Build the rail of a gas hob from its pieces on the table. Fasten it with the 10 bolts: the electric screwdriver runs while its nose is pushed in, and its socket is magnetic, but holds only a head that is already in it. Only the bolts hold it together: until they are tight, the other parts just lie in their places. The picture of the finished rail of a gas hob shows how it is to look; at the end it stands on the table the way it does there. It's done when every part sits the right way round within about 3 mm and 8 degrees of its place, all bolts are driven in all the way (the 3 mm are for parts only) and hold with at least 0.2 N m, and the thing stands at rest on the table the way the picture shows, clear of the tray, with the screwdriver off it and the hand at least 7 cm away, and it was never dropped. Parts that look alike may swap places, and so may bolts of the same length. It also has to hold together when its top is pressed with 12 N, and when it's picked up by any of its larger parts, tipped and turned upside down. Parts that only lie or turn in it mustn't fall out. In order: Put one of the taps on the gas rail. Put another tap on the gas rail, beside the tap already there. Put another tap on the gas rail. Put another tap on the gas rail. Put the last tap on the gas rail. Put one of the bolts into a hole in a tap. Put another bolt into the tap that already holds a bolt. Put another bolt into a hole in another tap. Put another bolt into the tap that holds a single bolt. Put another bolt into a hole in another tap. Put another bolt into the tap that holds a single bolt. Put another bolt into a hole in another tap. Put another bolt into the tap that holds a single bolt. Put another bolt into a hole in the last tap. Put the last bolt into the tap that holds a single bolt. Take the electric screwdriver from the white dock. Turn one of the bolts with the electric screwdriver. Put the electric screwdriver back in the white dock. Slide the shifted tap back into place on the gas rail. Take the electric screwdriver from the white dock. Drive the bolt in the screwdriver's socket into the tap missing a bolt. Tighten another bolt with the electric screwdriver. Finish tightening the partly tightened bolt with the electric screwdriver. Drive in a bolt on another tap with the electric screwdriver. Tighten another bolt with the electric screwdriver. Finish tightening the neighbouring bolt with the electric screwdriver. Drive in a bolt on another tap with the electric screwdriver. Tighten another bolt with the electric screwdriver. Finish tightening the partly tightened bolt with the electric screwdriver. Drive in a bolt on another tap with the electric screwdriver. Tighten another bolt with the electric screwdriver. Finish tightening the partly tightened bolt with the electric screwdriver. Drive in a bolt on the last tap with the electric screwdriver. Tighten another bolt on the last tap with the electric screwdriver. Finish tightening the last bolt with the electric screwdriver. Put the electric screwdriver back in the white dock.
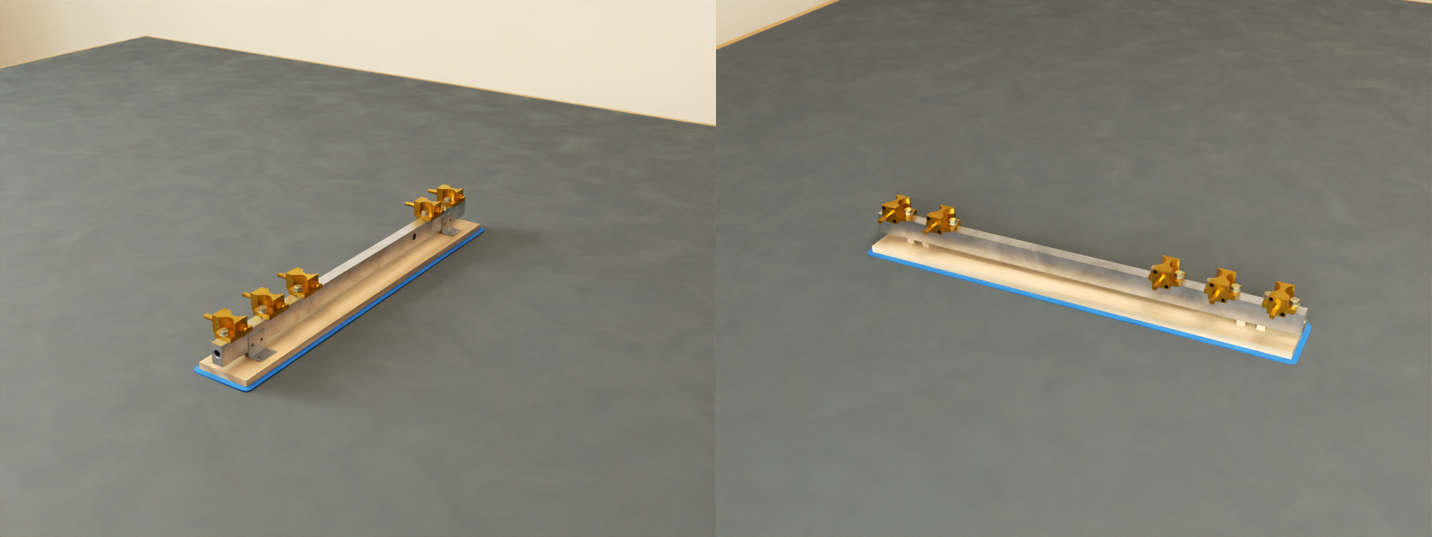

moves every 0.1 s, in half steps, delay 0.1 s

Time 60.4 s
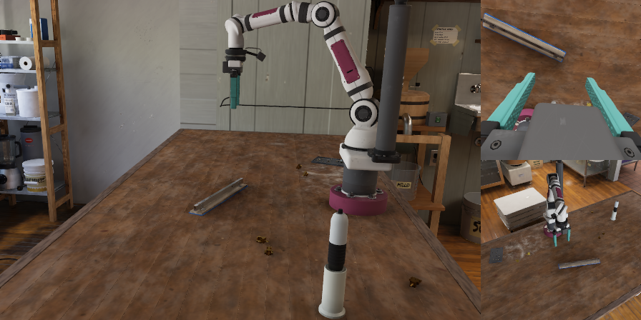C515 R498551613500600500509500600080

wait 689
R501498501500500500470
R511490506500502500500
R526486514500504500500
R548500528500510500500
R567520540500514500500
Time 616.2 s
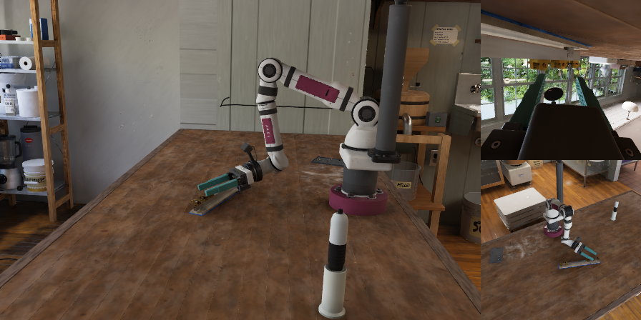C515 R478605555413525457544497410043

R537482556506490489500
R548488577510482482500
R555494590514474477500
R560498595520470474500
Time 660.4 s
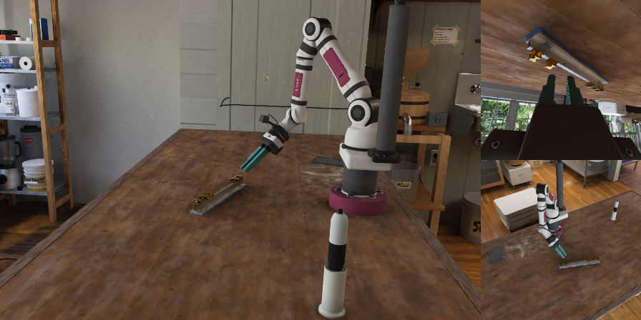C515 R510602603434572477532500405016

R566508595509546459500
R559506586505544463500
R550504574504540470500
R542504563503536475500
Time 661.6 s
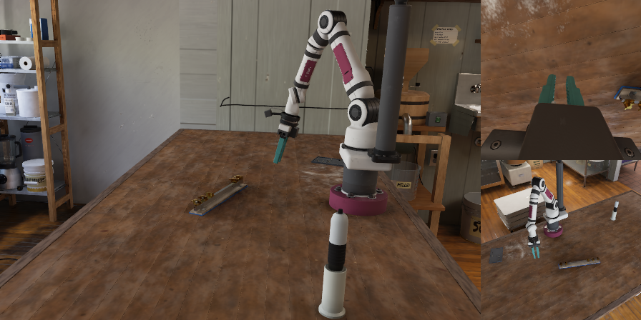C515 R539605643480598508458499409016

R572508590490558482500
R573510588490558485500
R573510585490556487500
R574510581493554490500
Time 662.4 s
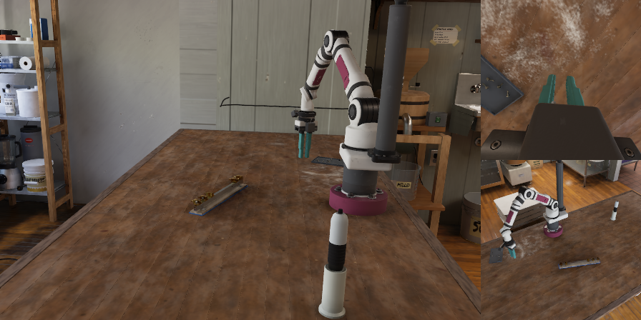C515 R569608677499600500406499465016

R584510574501544499500
R584510568501540499500
R581510563501536499500
R570512554503528497500
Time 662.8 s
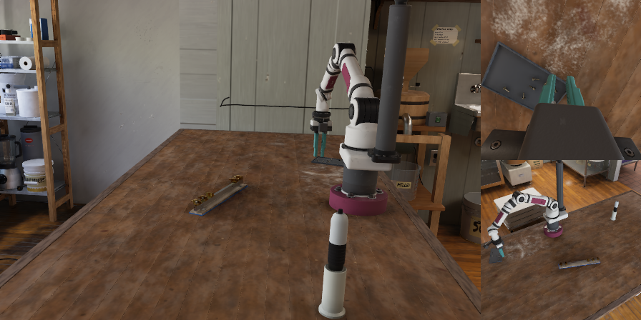C515 R586611692499600499400499496016

R557514545504520499500
R541514535
R527514527501504499500
R516510518501502499500
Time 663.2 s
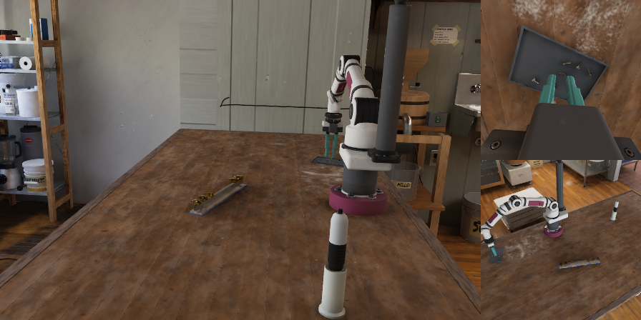C515 R598613702499600500401499511016

hold
R501502501
hold
hold
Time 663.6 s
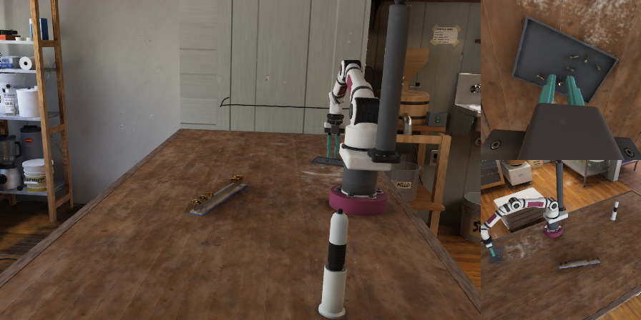C515 R600615704500600500401500512016

hold
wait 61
R500502500500500500493
R500508500
R500512500
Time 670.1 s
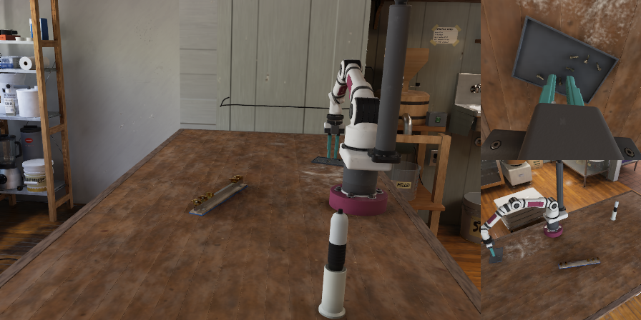C515 R600615704500600500401500512009

R500512500
R500510500
R500508500
R499506499
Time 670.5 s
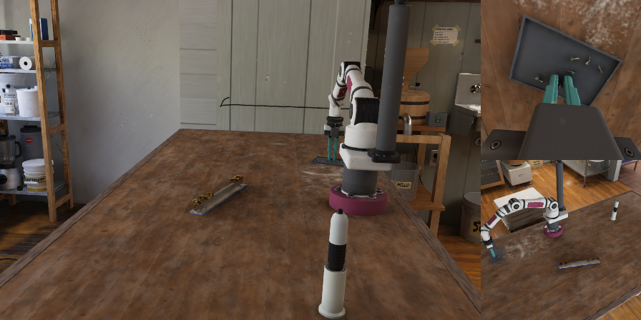C515 R600618704500600500401500512008

hold
hold
R500502500500500500492
hold
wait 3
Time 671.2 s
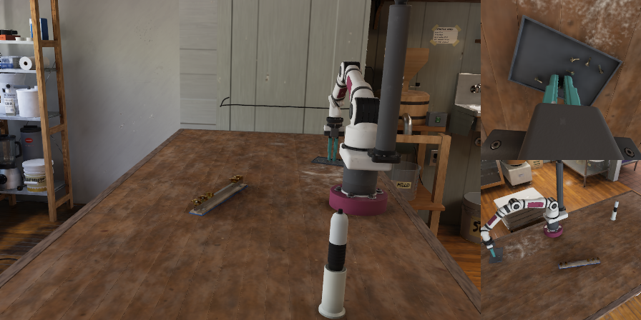C515 R600618704500600500401500512008

hold
hold
hold
hold
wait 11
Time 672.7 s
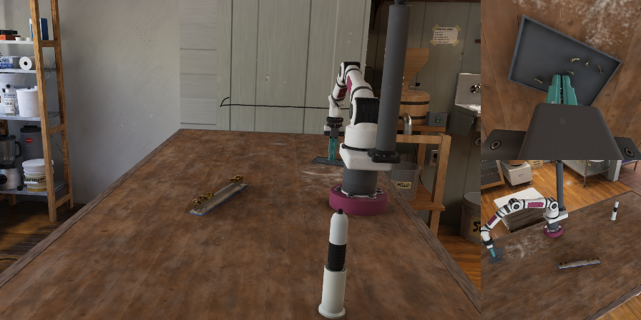C515 R600618704500600500401500512002

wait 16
R500500500500492500500
R503496500500472500500
R504492501500452500500
R504494501500440500500
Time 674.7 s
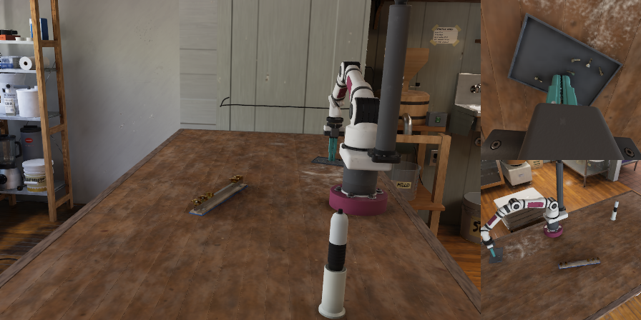C515 R600618704500600500400500503002

R503496500500438500500
R503498500500436500500
R503500500499436499500
R503502500499436499500
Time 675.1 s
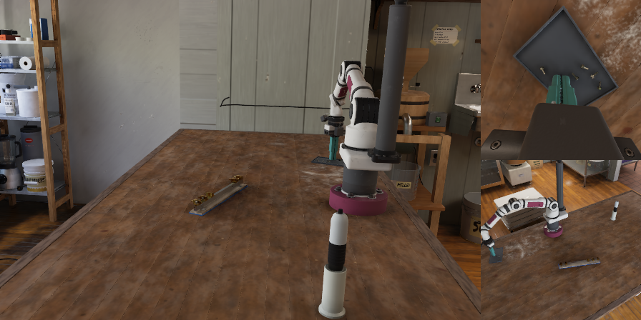C515 R601617704499600500408499460002

R503504500500440500500
R504506501500450500500
R504506501500464500500
R503502500500482500500
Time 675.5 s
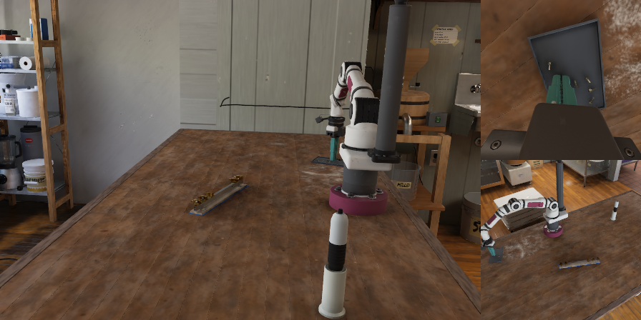C515 R602617704500600499433499426002

hold
hold
R500500500500500500500
hold
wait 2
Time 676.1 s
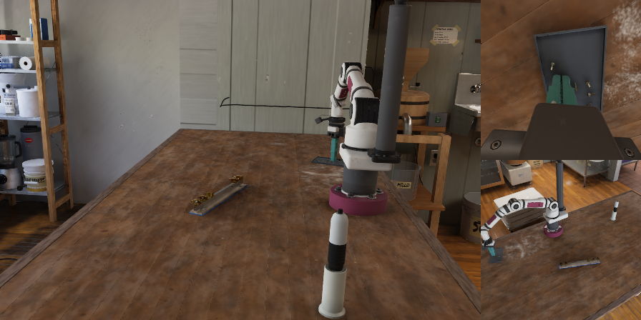C515 R603618704500600499440499420002

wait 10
R500500500500500500514
R500500500500500500510
hold
hold
hold
R497500503
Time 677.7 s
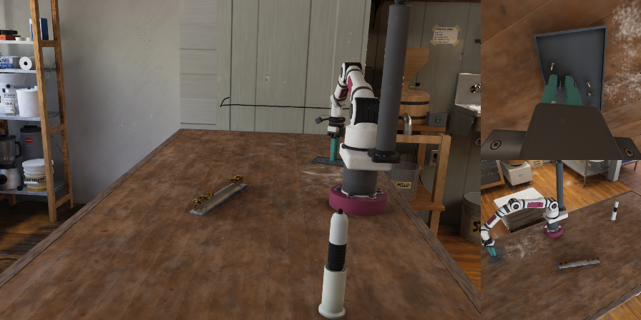C515 R603618704500600499440499420012

R493498504499500499500
R490498507
R487498510499500496500
R486500509
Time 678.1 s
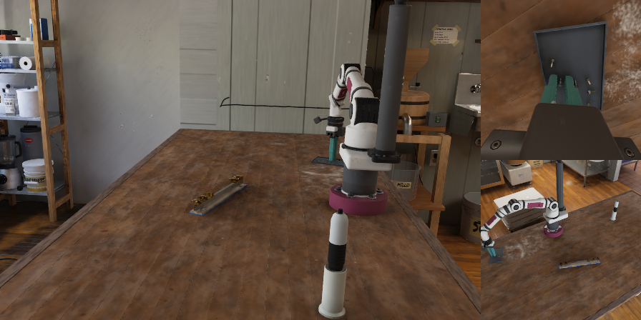C515 R602617704500600499440499420012

R489500506497500497500
R494500506
R497504503
R500506500
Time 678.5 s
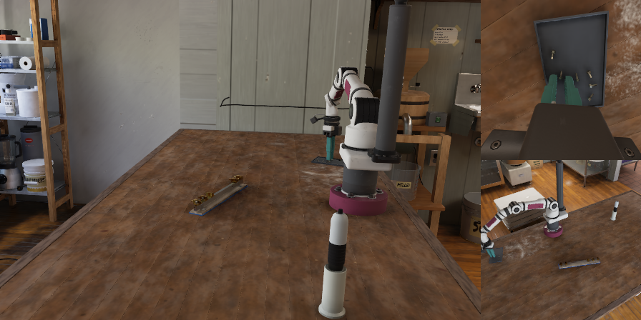C515 R599617706503600497440499420012

hold
hold
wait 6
R500502500500500500495
hold
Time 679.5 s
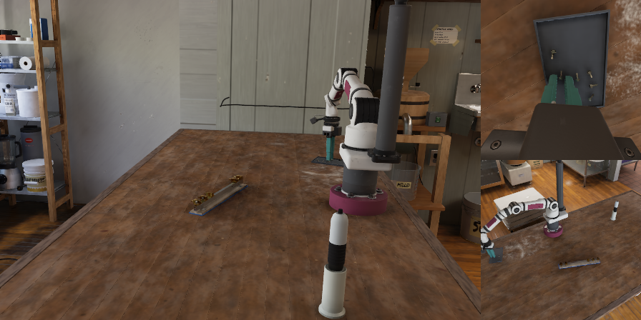C515 R599618706502600497440499420011

hold
hold
hold
R501502499500500500497
hold
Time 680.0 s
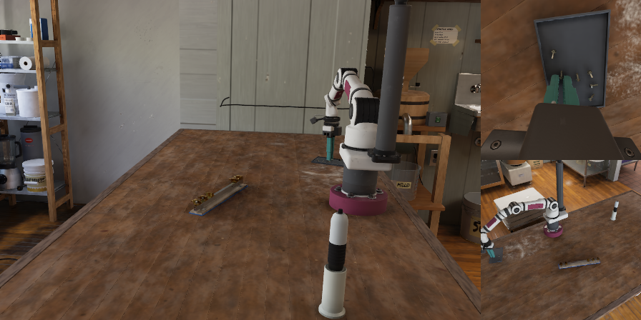C515 R599618706502600498440500420006

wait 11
R500502500
R500500500
R500496500
R500492500
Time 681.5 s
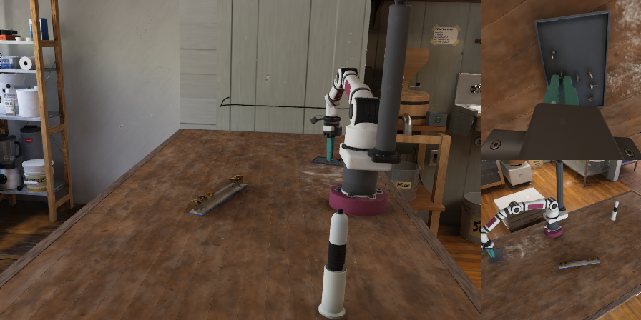C515 R599618706502600497440499420006

R497490497
R484482485500498500500
R467472471500494500500
R444472451500488500500
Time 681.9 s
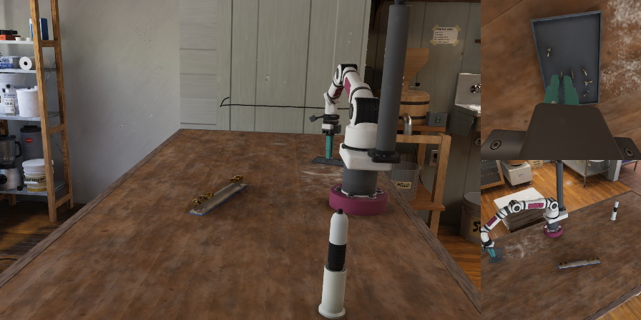C515 R597615704503600498441500420006

R426476436500484500500
R417478427497480500500
R416478426497478500500
R417482425499478501500
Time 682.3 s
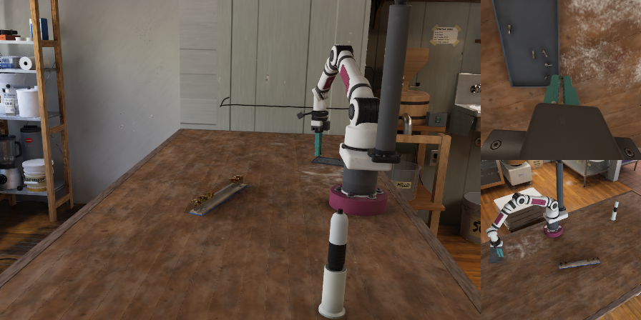C515 R582610691503600499451500413006

R417486422499476501500
R418490417497476503500
R421490417497474506500
R423490416500474508500
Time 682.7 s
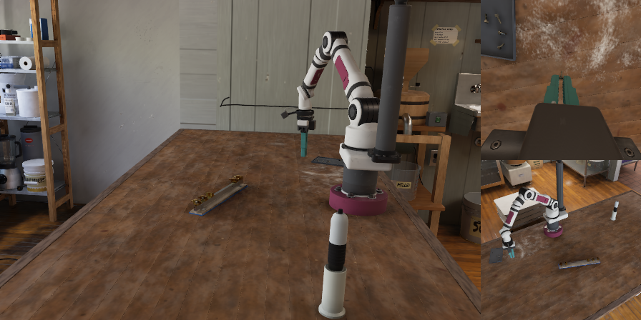C515 R565607675503600500467501406006

R425490416500474511500
R428492413500472517500
R428492410500472520500
R431490410499472524500
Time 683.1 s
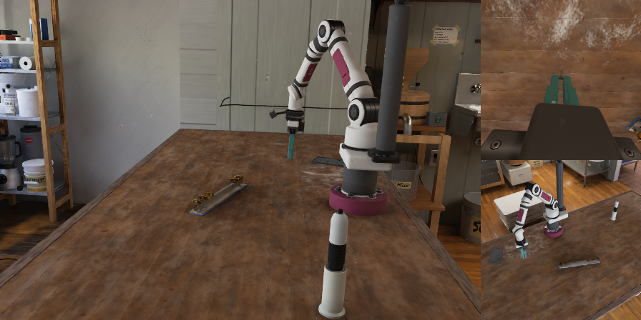C515 R550605657494600501486501401006

R433490412499470527500
R435492412498470531500
R437496413496472533500
R441498417495474531500
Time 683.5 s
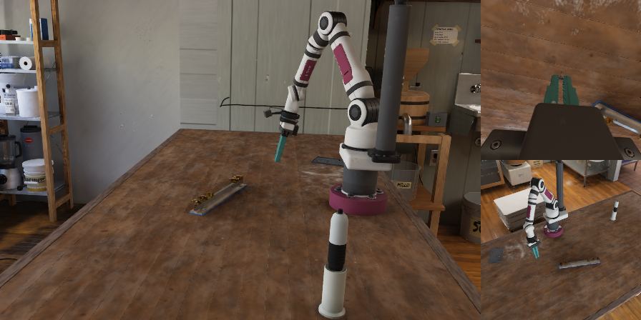C515 R536604639475597499507500400006

R444500420493476530500
R445496421490476533500
R445494419491476535500
R438496414488478538500
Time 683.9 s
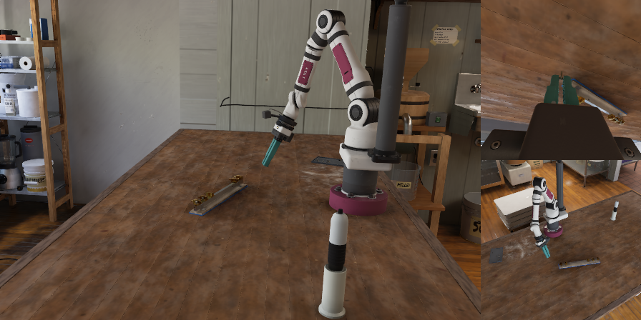C515 R525603622456589489524500403006

R431498410485478541500
R427494406484478545500
R425492402482482547500
R427494400481488545500
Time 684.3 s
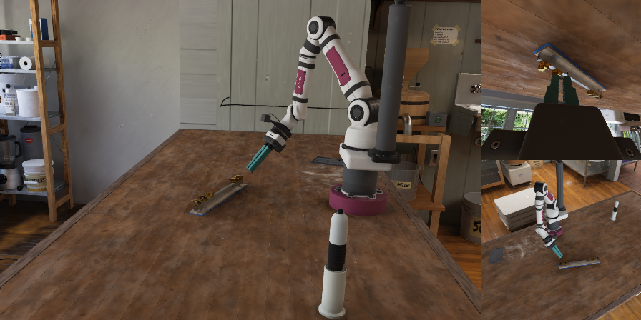C515 R510603603435571473538500408006

R428496399479492544500
R428496402481494543500
R431500407482498538500
R438502414483500534500
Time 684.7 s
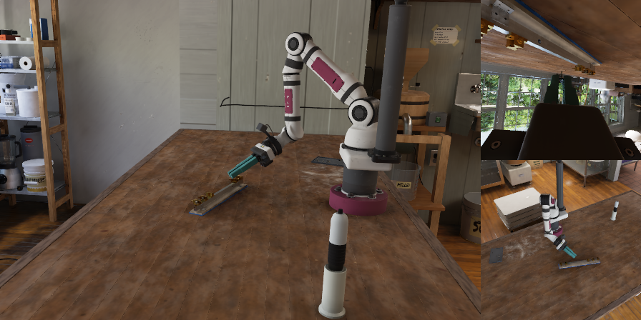C515 R495602583420546462543500410006

R447506420485500530500
R455508431489500523500
R464510445492500517500
R473512462496500510500
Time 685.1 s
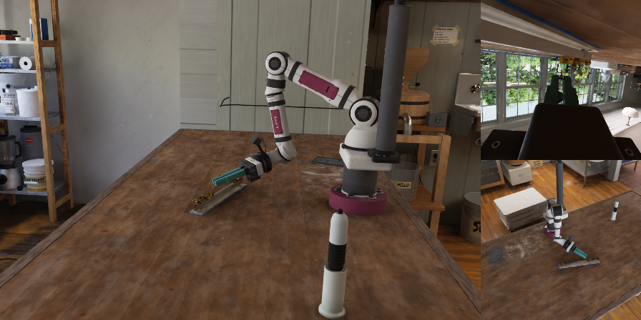C515 R484604567413528459543500410006

R481512476
R490508490
hold
hold
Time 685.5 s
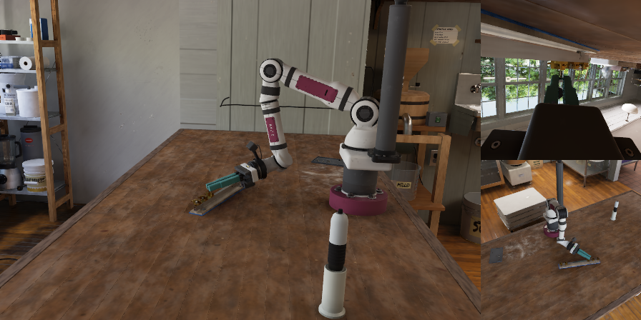C515 R481606563412525458543500410006

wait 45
R500504500
R500510500501500501500
R500510500
R500506500
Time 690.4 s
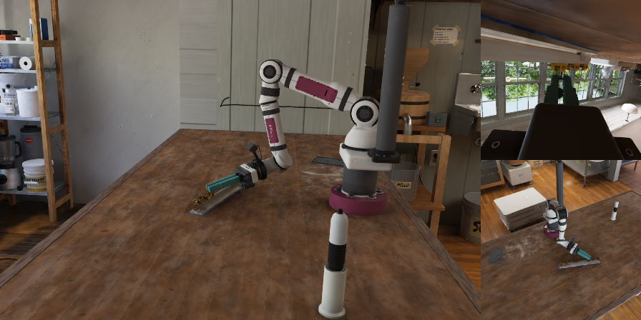C515 R481607563412524458543501410006

hold
hold
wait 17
R501502499
R503502497501498499500
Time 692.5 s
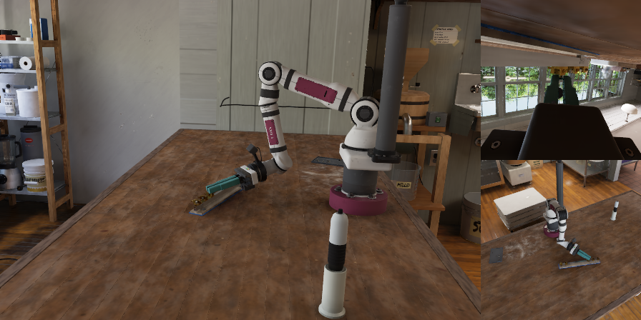C515 R481608563412524459543501410006

hold
hold
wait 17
R499500501499500501500
hold
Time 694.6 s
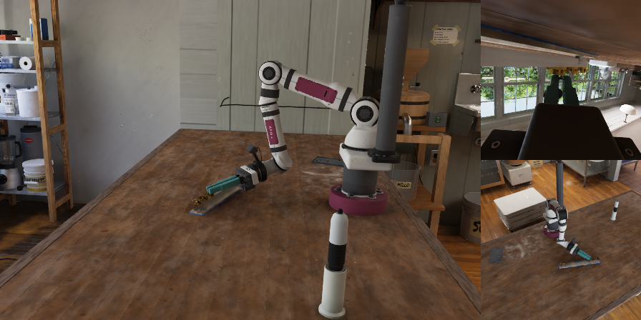C515 R481608563413525458544501410006

R500500500497500500500
hold
R500500500500500500500
hold
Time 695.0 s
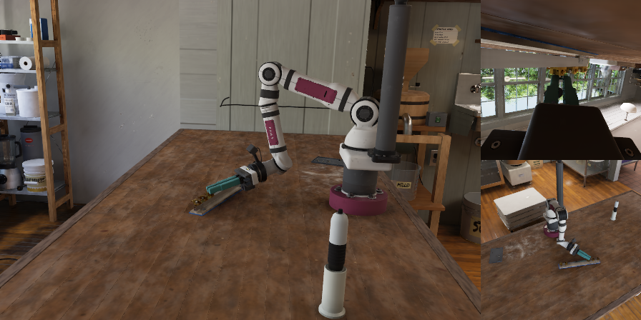C515 R481608563413524458544500410006

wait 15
R500500500503500500500
R500500500504500501500
hold
hold
hold
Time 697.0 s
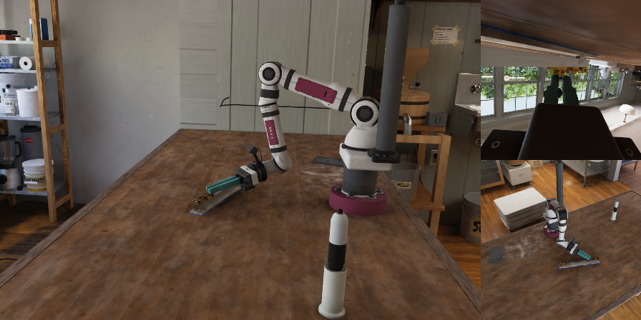C515 R481608563413524458544502410006

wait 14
R500500500500500500503
hold
hold
hold
hold
hold
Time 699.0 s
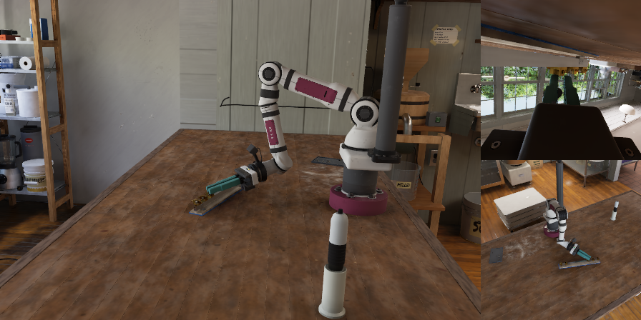C515 R481608563413524458544502410008

hold
hold
hold
hold
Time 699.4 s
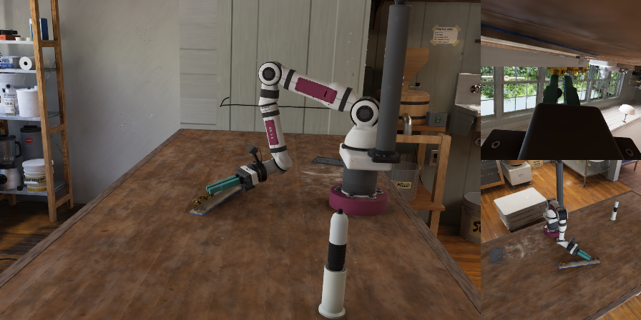C515 R481608563413524458544502410008

hold
hold
hold
hold
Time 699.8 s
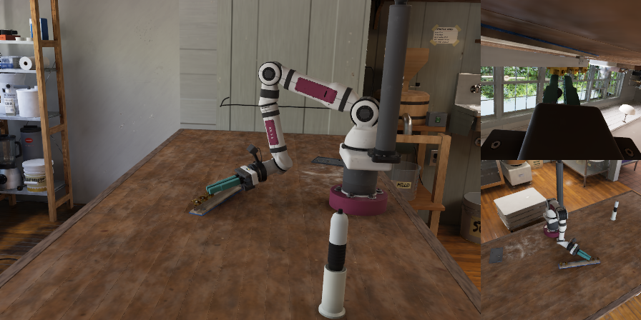C515 R481608563413524458544502410008

hold
R500500500500500500540
R501498501
R501492501
R501490501
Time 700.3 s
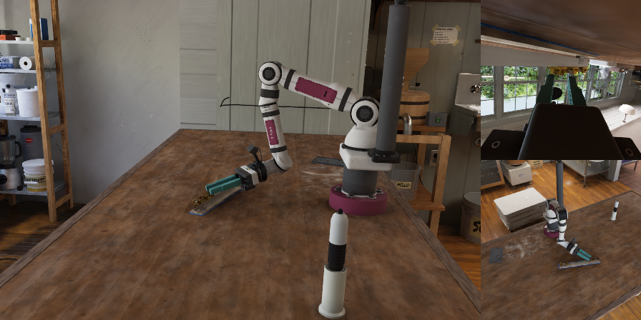C515 R482608563413524458544502410028

R500490500
R499492501
hold
hold
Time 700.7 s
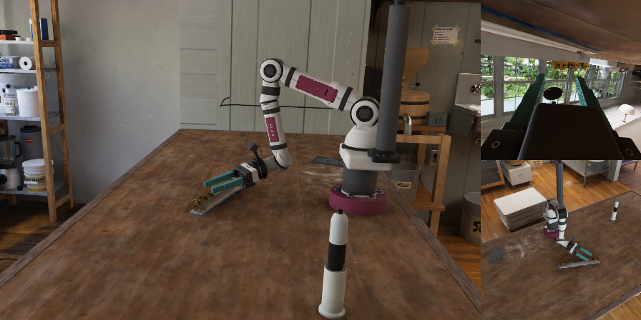C515 R481606563413524458544502410048

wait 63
R500500500500500500468
R510490507501498499500
R523478520501494496500
R541476541506482489500
R557482559510468482500
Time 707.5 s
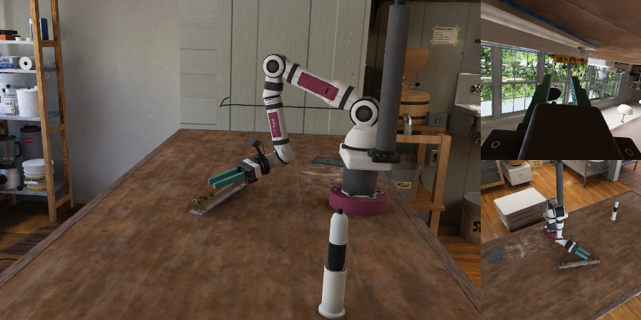C515 R485603566415527456547502412023

R573490571517456477500
R580498578522450474500
R583504581527448473500
R580506584531448474500
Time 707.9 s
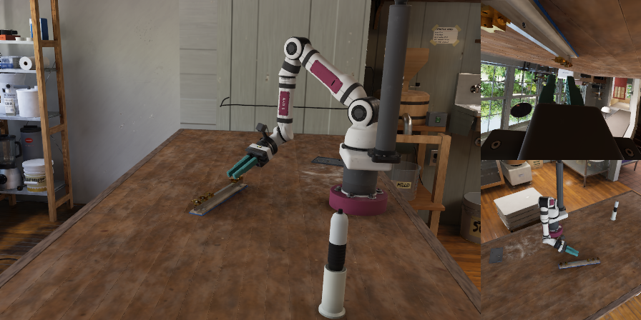C515 R500601581437545437572502430016

R580506587534446477500
R582506588537446480500
R583508590538444481500
R583508592539444485500
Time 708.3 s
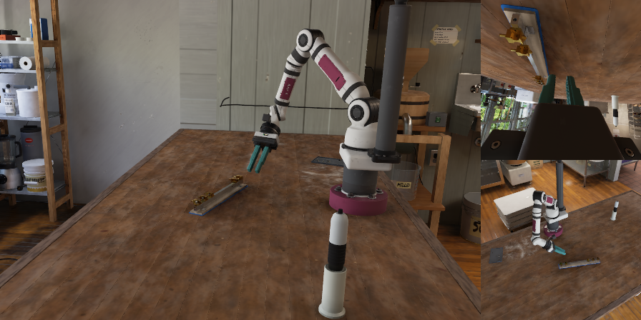C515 R517601598471568433593503462016

R582508594541444490500
R582510594541444492500
R580510595541442495500
R576508597542442500500
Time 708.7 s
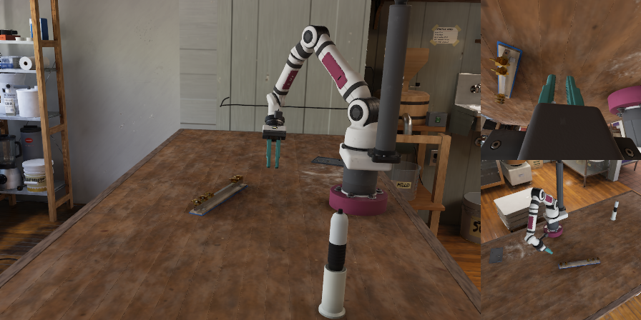C515 R534603618499586449600502501016

R573508597541444504500
R572508595540444508500
R570508597538444512500
R569508595538444515500
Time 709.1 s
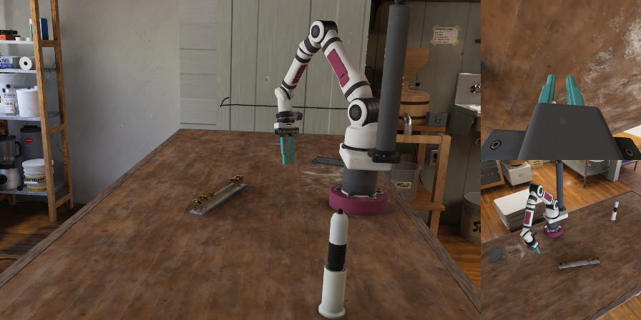C515 R549605637509597476591502541016

R569508595536444518500
R568508594531446519500
R562508586526452520500
R555508573523458520500
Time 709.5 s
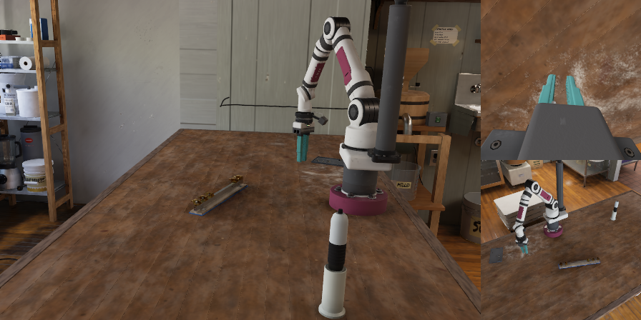C515 R563606656498600500569502572016

R547506563520464517500
R542504558516468515500
R540504556514468517500
R543504556513468518500
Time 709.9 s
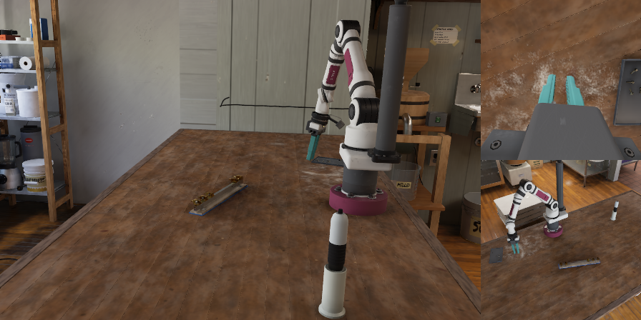C515 R572607669483598509549501587016

R546506562512464522500
R550508566510460524500
R553510569509462525500
R555514570507466524500
